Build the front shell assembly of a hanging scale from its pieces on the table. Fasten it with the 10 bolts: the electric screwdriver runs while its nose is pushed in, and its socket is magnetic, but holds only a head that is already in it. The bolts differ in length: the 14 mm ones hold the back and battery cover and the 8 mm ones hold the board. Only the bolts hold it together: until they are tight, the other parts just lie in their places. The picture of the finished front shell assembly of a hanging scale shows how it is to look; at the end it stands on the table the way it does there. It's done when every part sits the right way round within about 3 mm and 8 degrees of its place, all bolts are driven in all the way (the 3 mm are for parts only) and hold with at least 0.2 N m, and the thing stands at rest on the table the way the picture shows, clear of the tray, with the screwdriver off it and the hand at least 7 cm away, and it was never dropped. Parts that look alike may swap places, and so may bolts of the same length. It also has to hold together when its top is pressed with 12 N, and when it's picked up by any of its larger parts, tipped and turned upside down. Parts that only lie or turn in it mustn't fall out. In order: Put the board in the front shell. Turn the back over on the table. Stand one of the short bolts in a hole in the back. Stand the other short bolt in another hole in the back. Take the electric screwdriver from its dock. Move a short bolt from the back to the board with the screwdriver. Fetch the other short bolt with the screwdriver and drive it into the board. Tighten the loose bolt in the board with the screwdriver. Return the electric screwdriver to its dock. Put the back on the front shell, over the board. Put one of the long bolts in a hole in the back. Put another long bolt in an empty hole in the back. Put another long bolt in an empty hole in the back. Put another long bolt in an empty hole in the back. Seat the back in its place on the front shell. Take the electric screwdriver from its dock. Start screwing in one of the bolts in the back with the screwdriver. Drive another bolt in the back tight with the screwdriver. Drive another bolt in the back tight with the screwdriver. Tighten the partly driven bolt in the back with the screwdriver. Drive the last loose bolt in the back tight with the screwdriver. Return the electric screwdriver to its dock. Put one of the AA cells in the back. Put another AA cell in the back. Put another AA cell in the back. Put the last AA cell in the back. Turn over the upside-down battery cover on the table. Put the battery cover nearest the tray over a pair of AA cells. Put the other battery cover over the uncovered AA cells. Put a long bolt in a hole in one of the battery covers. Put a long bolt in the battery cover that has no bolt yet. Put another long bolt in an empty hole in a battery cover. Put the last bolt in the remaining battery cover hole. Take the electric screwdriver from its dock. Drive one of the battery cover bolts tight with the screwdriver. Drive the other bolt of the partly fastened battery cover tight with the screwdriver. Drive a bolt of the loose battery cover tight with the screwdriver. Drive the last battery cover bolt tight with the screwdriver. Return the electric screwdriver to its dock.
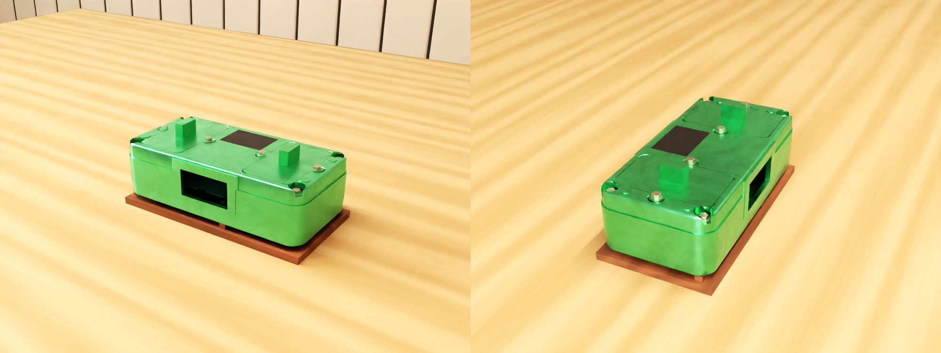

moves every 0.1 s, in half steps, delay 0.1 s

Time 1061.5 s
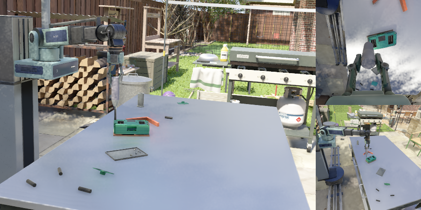C513 R453579693502600498600498494037e435525711

hold
hold
hold
hold
hold
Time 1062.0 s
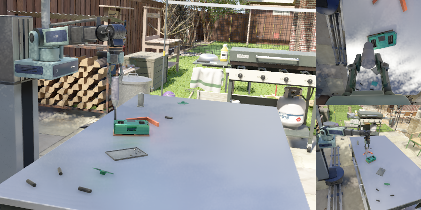C513 R453579693502600498600498494037e435525711

hold
R499502502
R499504502
R499506502
hold
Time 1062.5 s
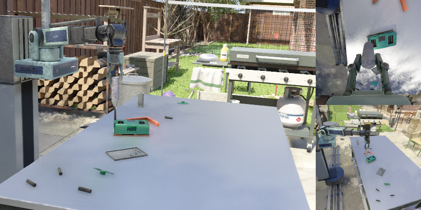C513 R453579693502600498600498494037e435525711

hold
R500506500
hold
hold
hold
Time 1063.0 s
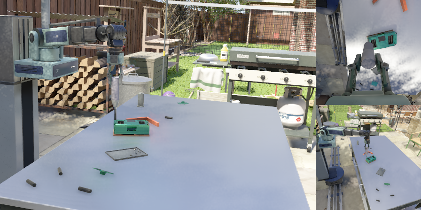C513 R453579694502600498600498495037e435525711

hold
R500506500
hold
hold
hold
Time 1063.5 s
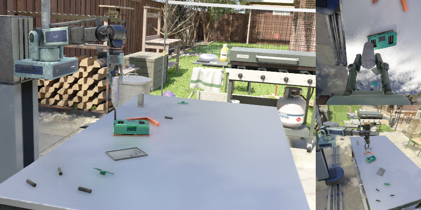C513 R453580693502600498600498495037e435525711

hold
R499506502
hold
hold
R500506500
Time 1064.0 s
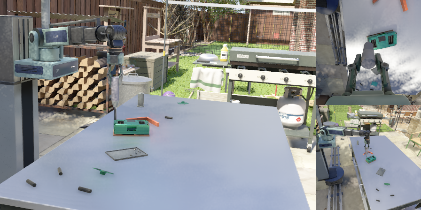C513 R453580694502600498600497495037e434526711

hold
hold
hold
hold
R500506500
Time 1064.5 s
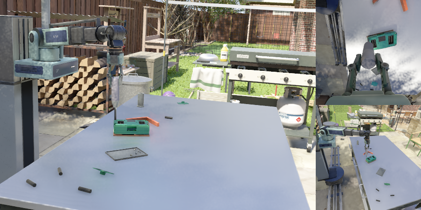C513 R453580694502600498600498495037e435526711

hold
hold
hold
R500506500
hold
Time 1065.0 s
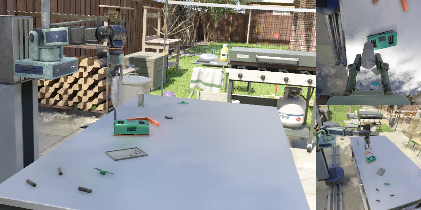C513 R453580693502600498600498495037e435526711

hold
hold
R499506502
hold
hold
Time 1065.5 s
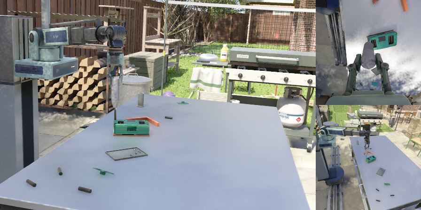C513 R453580694502600498600498495037e435526711

R500506500
hold
R500506500
hold
hold
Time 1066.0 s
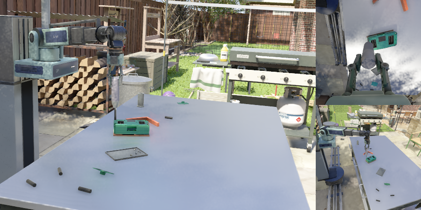C513 R453580694502600498600498495037e435526711

R500506500
hold
hold
hold
hold
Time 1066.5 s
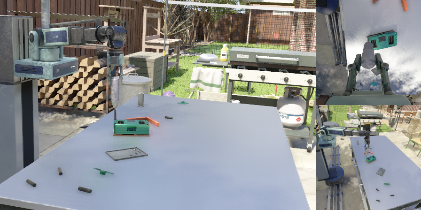C513 R453581694502600498600498495037e435526711

hold
hold
hold
hold
hold
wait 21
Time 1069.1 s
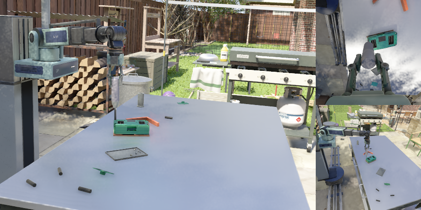C513 R453581694502600498600498494037e435526711

hold
hold
hold
hold
hold
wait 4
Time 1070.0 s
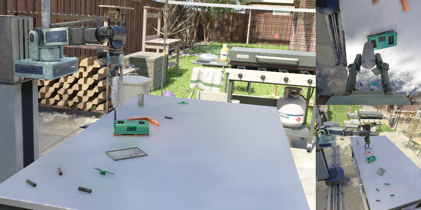C513 R453581694502600498600498494037e435526711

hold
hold
hold
hold
hold
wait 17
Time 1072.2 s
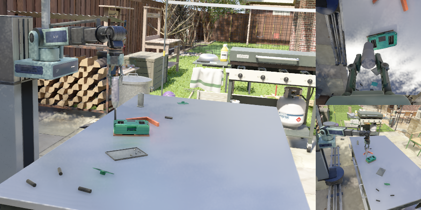C513 R453581694502600498600498494037e435526711

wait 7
R500502500
R496498502500500500500
R488496507499500494500
R478498514493500488500
R465502523489500481500
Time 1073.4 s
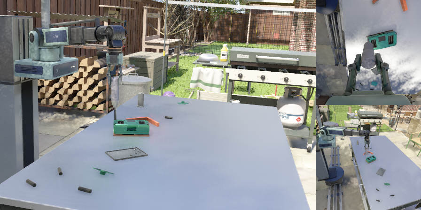C513 R452580694504600497600496495037e434526712

R455506530485500476500
R452510532483500472500
R452512532483500472500
R455512530485500476500
R463512523487500479500
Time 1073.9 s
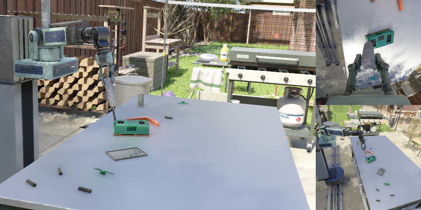C513 R443581700523596485597476496037e415529724

R473508518491500484500
R482504512
R494498506
R503492499502500504500
R509486494506500509500
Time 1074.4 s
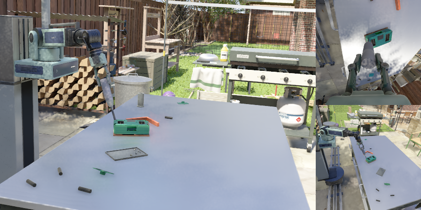C513 R439583703532592479594467498037e404532732

R517482490508500513500
R523478484510500514500
R527478482510500517500
R533476476512500518500
R532478478512500518500
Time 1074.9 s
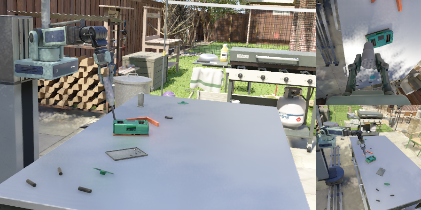C513 R443580700522597486597477496037e412528726

R523484484508500513500
hold
hold
hold
R500498500
hold
